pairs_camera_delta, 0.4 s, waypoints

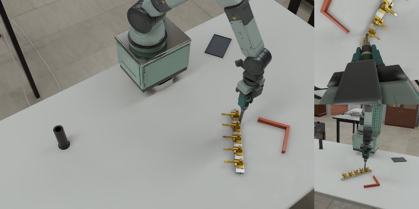R 342 -11 1405, 1 62 79, -82 45 -35, 32. Camera 1276, 0 -61 -79

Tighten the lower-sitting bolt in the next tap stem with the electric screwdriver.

position x=-3 y=+1 z=+4 rotation rx=+0.3 ry=-0.2 rz=+0.2 grip=-10
